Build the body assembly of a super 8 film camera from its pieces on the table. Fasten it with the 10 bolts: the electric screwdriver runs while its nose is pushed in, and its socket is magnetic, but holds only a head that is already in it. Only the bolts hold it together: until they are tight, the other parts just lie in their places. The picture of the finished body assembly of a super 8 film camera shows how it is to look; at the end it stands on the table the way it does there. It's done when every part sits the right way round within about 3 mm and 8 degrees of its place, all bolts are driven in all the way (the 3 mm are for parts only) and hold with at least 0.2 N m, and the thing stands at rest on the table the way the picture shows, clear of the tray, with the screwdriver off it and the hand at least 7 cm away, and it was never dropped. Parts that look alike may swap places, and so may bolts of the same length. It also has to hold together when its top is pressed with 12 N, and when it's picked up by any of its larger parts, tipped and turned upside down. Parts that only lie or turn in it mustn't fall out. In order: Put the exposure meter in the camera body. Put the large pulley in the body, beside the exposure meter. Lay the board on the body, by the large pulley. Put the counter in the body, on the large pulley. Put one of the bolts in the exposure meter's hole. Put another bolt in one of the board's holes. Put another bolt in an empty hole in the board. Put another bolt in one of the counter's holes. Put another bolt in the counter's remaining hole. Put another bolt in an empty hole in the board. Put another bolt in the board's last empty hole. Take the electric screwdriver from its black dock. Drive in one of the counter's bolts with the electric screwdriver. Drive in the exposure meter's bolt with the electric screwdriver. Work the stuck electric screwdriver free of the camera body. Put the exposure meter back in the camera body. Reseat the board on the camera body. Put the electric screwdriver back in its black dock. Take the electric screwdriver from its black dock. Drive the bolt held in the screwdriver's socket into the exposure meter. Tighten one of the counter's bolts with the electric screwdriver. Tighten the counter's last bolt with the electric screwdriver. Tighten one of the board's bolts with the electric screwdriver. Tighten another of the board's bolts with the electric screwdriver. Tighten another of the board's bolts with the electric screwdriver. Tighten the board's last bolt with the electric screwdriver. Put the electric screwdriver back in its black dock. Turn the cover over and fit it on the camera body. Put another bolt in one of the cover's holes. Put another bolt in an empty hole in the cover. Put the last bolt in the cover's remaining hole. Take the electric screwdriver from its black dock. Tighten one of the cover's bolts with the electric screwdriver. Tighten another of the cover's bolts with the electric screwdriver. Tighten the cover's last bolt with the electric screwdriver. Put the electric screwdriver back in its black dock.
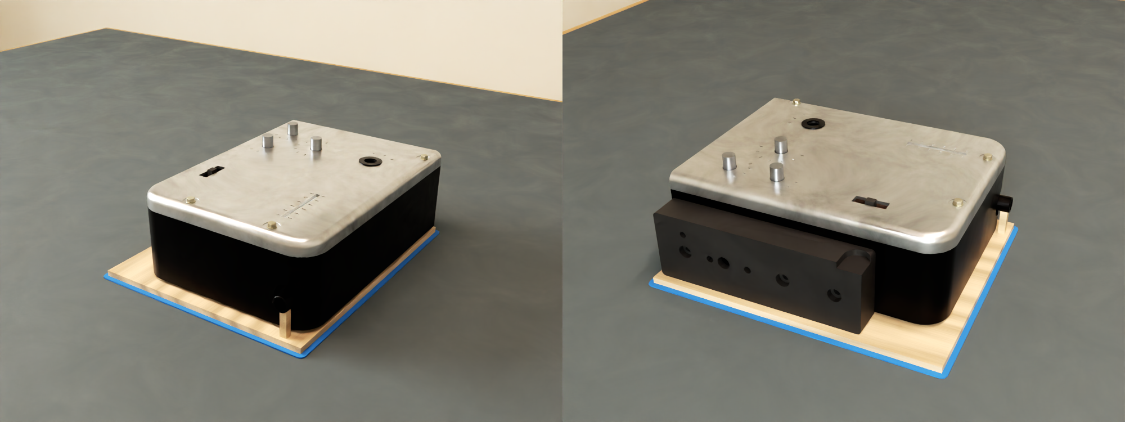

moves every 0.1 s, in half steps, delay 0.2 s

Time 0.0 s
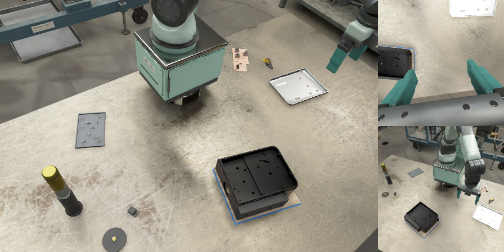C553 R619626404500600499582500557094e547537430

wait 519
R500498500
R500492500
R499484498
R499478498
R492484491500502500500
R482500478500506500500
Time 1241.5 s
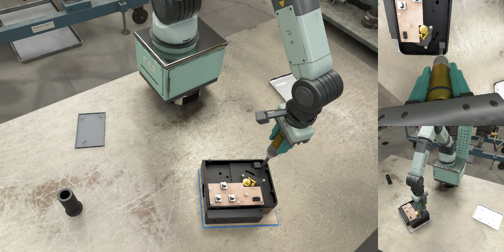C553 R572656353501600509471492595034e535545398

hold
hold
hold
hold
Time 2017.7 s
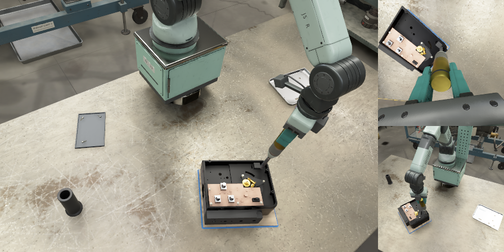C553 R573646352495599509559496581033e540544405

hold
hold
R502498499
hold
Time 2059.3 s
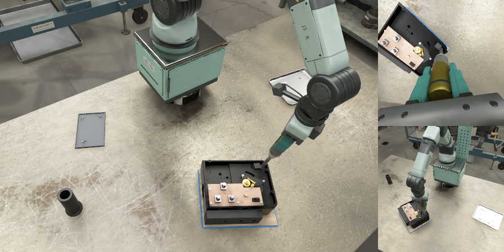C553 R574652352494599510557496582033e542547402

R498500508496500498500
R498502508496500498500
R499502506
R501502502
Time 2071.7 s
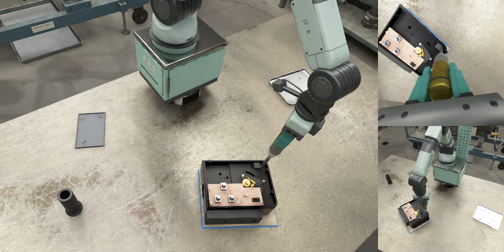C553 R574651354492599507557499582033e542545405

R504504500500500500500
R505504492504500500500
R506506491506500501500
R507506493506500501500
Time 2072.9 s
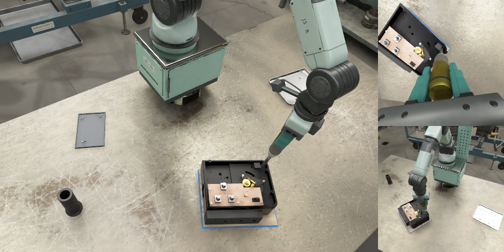C553 R573651354494600506555498583034e542545405

R506504499499500503500
R507504493504500502500
R509506492504500502500
R509506492504498502500
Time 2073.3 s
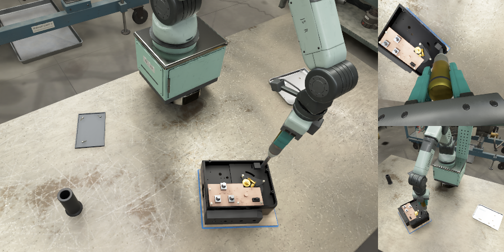C553 R573651354494600507557498582033e541545405

R508504495504500502500
R506504499501502502500
R505504504497502502500
R504504510493502500500
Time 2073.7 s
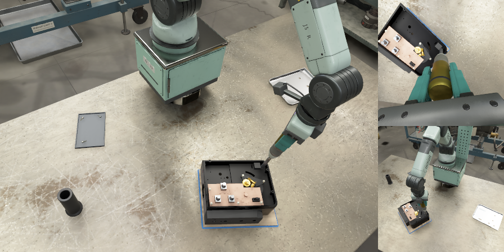C553 R574652352493599510556495583034e542547403

R502506511492502498500
R502502511493502500500
R503502508493500500500
hold
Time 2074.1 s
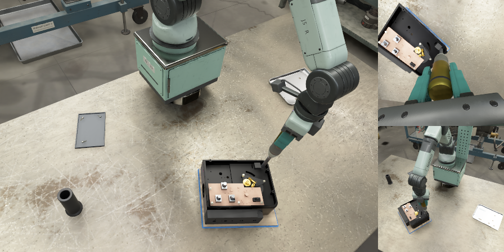C553 R574652354494600507557498582033e542545405

R506506499499500503500
R506506494504500502500
R504506495
hold
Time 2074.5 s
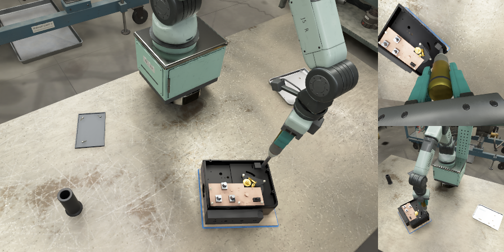C553 R574651354494600507557498582034e541544405

R506506501
hold
R506504501
hold
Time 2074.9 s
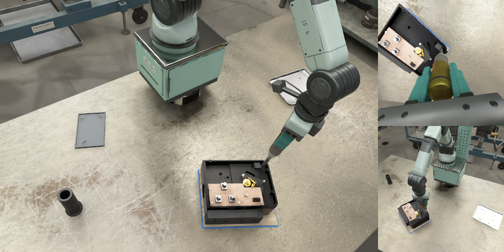C553 R574652353493599508557497582034e542545404

hold
hold
hold
R503504501
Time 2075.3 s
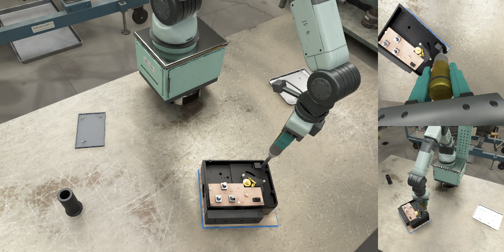C553 R574651353493599508557497582034e542545404

R504504500498500501500
R506502501499500503500
R506502499500500504500
R506502494505500504500
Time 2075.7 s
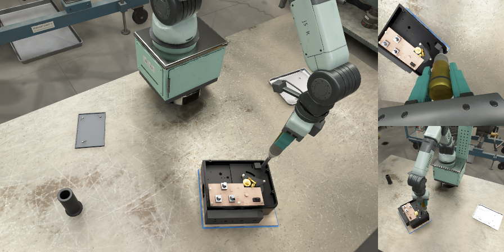C553 R574651353493599508557497582034e542545404

R506502494
R503504498502500503500
R503502501499498503500
R500502507496500500500
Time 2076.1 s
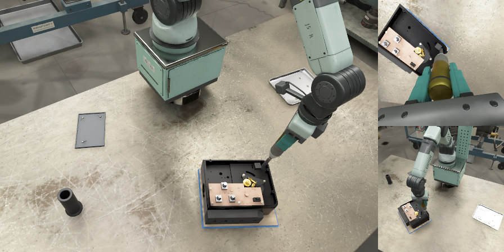C553 R575651352492599510557496582034e543547403

R499502510493500500500
R500502512493500500500
R501500509493500500500
R503502508
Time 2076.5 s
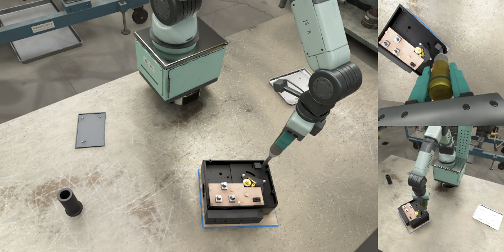C553 R574651354493599508557498582034e542545404

R506502501
R507502496502498503500
R506502491507498503500
R505504492507500503500
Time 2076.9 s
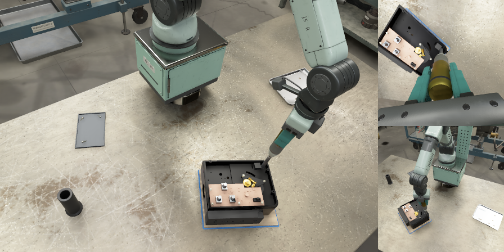C553 R574651354493600506557499582034e542544406

R506504494505500504500
hold
R502502503
R500502507496500500500
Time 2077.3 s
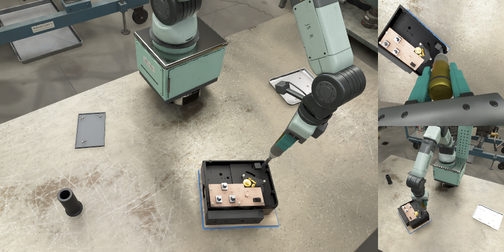C553 R575651352492599510557496582033e543547403

R499502510493500500500
R500500512493500500500
R501500509493500500500
R503502508
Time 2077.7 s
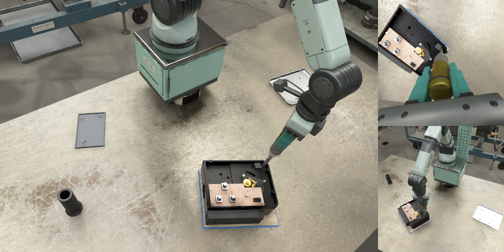C553 R574651354493600507557498582034e541545405

R504502502499500503500
R504502495502500503500
R505504492505498504500
R506504491508498505500
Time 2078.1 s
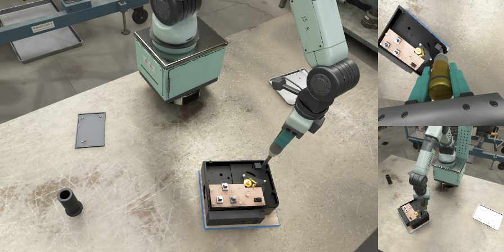C553 R574651354493600506557499582034e541544406

R506504494
R503504498502500503500
R503502501
R500502507496500500500
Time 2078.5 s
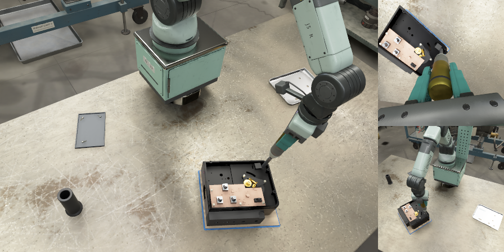C553 R575651352492599510556496583034e542547403

R499502510493500500500
R500502512491500501500
R501500509493500500500
hold
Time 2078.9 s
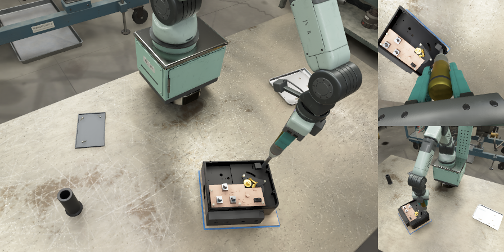C553 R574651354493599508557498582034e542545404

R504502500
R507504496502500503500
R506504491505500504500
R506506491505498504500
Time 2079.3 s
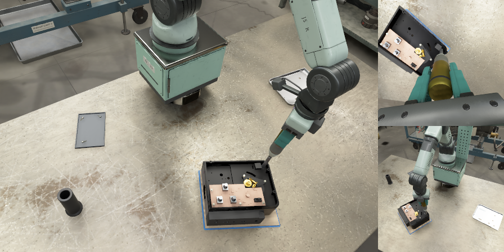C553 R574651354493600507557498582034e541544405

R506504494505498504500
R504502495
R500502500498502501500
R500502507494500501500
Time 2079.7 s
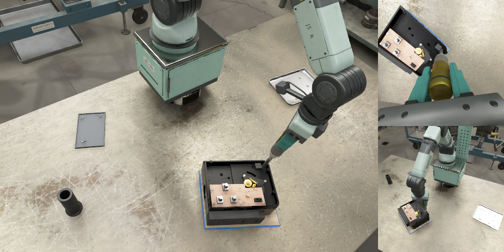C553 R575651352491599511556496582034e543547403

R501502509493500500500
R499502510490500499500
R501502509
hold
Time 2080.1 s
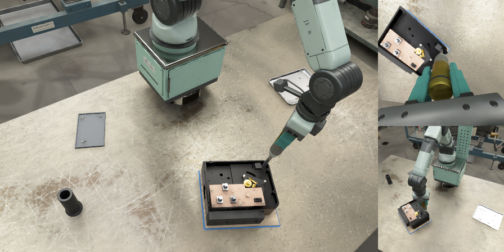C553 R574651354492599508557498582034e542546404

R504502500
R506502494502500503500
hold
R504504500
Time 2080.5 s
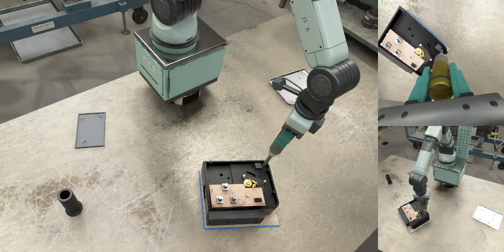C553 R574651354493599507557498582034e541544405

R503502501498498501500
hold
hold
hold
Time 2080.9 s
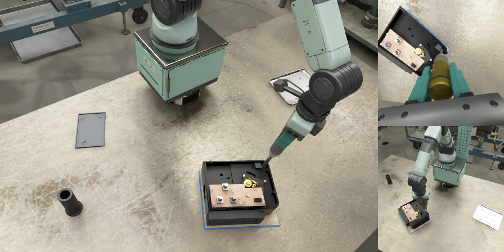C553 R574651353492599509557497582034e542546404

hold
hold
hold
hold
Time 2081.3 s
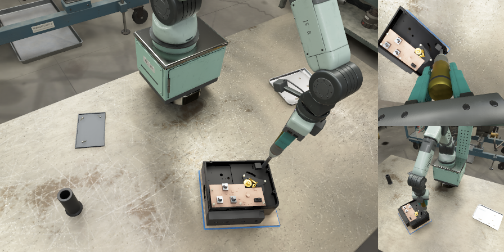C553 R574651354492599509557497582034e542546404

R506502501497500502500
hold
R506502499498500504500
R507502496499500506500
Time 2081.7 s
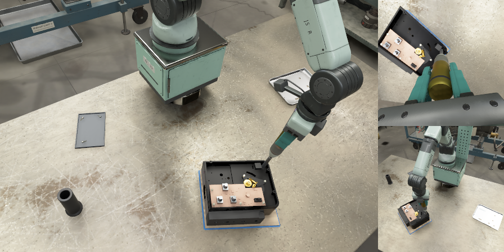C553 R574651354492599508557498582034e542546404

R507502496499500506500
R507502496499500506500
R505502497498498504500
R500502504493498500500
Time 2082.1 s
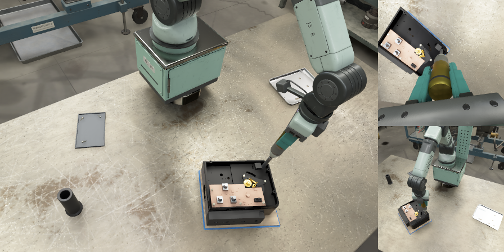C553 R575651353490599510557497582034e543547404

R499500510490500499500
R501500509488500500500
R503500508
R503500505491500501500
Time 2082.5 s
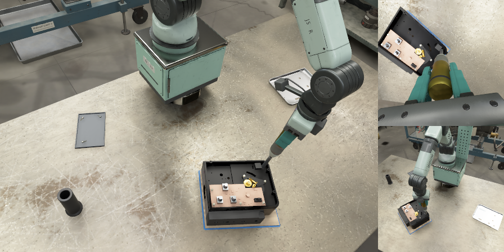C553 R574651354492599507557499582034e542545405

R504502502494500501500
R506502494499498503500
R508502490500498504500
R508502490501500506500
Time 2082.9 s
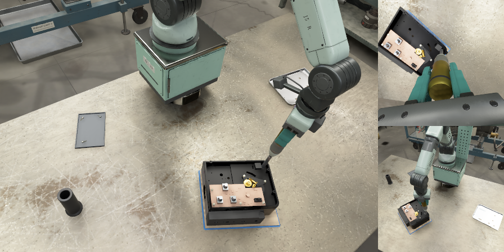C553 R574651355492599506557500582034e542544406

R507502493500500504500
R506502494499500503500
R504502500
R503502505493498500500
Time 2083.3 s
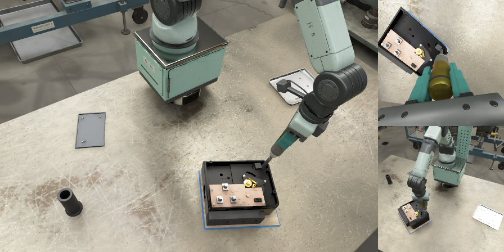C553 R575651353490599510557497582034e543547403

R501500509490498499500
R501500509488500500500
R501500509488500500500
hold
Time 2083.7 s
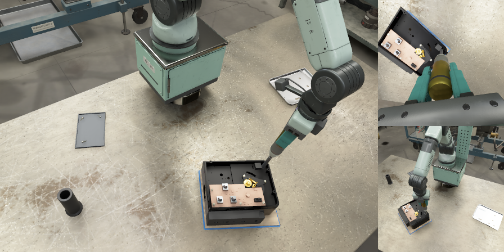C553 R574651354491599507557499582034e542546405

R504502500
R506502494499500503500
R506502491502500503500
R508502490500500504500
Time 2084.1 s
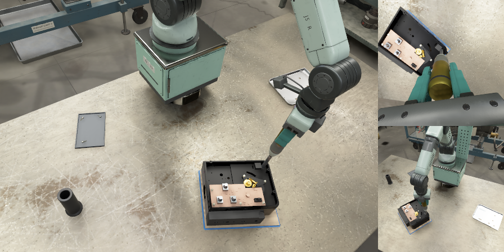C553 R574651355492599506557500582034e542544406

R507504493500498504500
R506504494500500504500
R504502500497500502500
R501500506491498501500
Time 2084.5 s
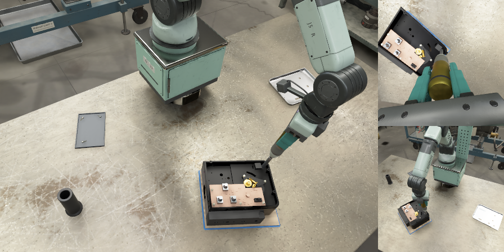C553 R575651353490599510557497582034e543547403

R501500509490498499500
R501500509490500499500
R503500508490500499500
R502502503491500501500
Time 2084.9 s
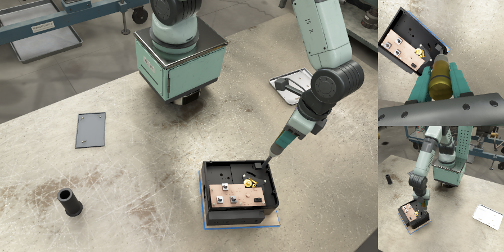C553 R574651355491599507557499582034e542545406

R504502500494500501500
R507502496498500504500
R507502493500500504500
R508504490502498503500
